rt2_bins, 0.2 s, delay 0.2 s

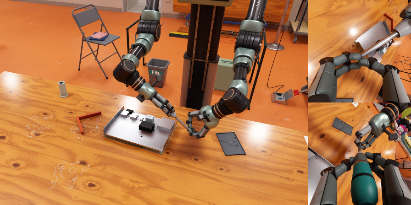R 546 -26 238, 1 78 -62, 68 45 57, 19, tips 0 -18 145, 12 20 146, -12 16 146. L 539 64 161, 0 -64 -77, -63 -59 50, 0, tips 0 5 129, 12 -5 130, -12 -4 130. Base. Camera 1317 167 827, -78 -26 -57, -32 95 2

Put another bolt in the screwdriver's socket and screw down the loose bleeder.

0 127 126 130 121 186 78 247 128 128 128 128 128 128 128 128 128 128 128 128 128 128 128 255 128 128 128 128 128 128 128 128 128 128 128 128
